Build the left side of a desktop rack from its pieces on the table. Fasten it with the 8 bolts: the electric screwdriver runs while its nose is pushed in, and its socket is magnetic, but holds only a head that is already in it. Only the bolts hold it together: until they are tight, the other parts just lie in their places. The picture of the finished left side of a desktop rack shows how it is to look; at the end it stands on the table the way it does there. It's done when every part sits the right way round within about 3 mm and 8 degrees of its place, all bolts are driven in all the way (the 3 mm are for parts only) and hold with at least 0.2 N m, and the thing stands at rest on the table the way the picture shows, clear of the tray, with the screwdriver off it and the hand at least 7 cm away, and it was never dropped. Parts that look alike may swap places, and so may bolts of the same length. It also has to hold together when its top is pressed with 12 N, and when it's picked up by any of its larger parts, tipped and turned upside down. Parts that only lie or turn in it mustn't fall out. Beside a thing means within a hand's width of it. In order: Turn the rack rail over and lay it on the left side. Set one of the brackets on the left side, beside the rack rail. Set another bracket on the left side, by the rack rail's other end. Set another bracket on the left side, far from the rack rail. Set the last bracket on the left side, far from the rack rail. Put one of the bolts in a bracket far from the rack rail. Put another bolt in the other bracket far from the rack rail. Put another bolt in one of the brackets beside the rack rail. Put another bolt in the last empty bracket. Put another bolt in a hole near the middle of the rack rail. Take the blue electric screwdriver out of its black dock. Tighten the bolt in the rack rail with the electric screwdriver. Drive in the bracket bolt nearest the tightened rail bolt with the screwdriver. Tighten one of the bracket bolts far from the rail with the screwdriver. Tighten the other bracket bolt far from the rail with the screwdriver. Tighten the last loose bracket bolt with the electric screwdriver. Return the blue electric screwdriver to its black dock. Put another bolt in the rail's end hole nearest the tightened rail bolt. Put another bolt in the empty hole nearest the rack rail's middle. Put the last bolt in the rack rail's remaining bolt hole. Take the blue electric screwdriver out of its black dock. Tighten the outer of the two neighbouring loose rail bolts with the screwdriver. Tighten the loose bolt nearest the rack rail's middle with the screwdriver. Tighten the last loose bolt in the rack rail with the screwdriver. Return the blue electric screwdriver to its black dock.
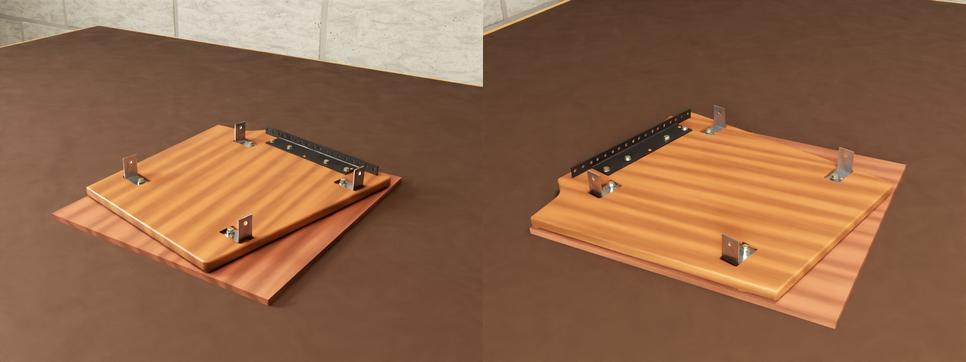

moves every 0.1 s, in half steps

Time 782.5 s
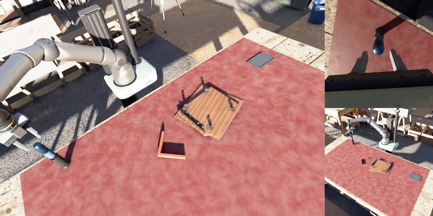C551 R343646336498600502542499591050e355596425

R500532498502500500496
R500552498e484514500
R500564498
R500556500500500500506
R502542500
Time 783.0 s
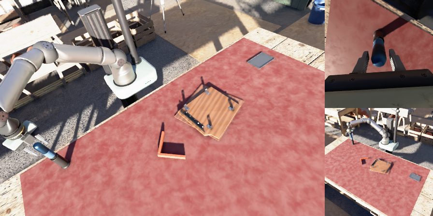C551 R343659335498600503542498591046e351599425

R498534502
R496530502
R498524502e490510503
R500516500
R500510500
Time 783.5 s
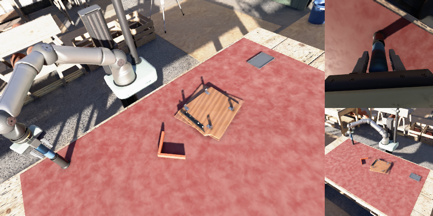C551 R343666336498600503542498591046e349601425

R502508500
hold
hold
R500500500500500500460
R500500500500500500460
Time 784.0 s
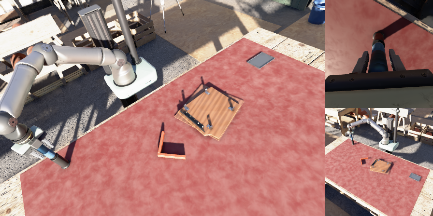C551 R343667336498600503542498591041e349601425

R500500500500500500460
hold
hold
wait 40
R502488502
R500472504
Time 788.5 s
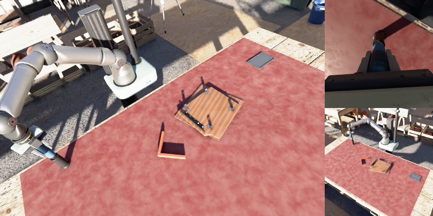C551 R343666336498600503542498591032e350601425

R500442502
R502422500e516482500
R506410499
R506408501500498500500
R531428504500486500500
